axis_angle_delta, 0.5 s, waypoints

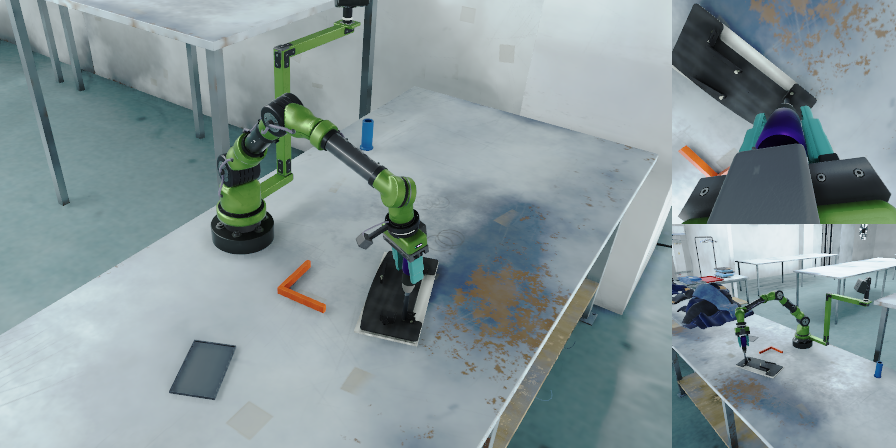R 528 -39 163, 9 22 -97, 92 -39 0, 42. Camera 996 -1009 1005, -47 68 -56, 81 58 3

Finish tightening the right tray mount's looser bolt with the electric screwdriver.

position: 0.0 0.0 -0.3; rotation: 0.52 -0.76 0.39 0.1; gripper: 3.2
